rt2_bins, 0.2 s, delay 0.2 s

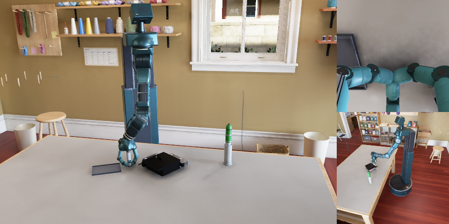R 514 -192 768, 19 -2 -98, 55 83 9, 0, tips 0 -8 137, 8 5 137, -6 4 135. Base. Camera 2024 -388 1548, -92 25 -30, 28 96 -3

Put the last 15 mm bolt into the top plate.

0 130 121 139 124 141 152 255 128 128 128 128 128 128 128 128 128 128 128 128
